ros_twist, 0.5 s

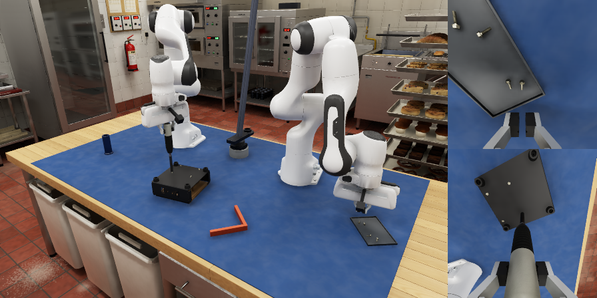R 435 -43 270, -1 -1 -100, 98 -18 0, 30. L 211 680 46, 0 0 -100, 15 -99 0, 7. Camera 1257 891 717, -72 -57 -40, -61 79 -3

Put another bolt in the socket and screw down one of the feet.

right_twist: {linear: {x: -0.004, y: 0.001, z: -0.007}, angular: {x: 0.00, y: 0.00, z: 0.00}}
right_gripper: {position: 0.000}
left_twist: {linear: {x: 0.000, y: 0.000, z: 0.000}, angular: {x: 0.00, y: 0.00, z: 0.00}}
left_gripper: {position: 0.009}
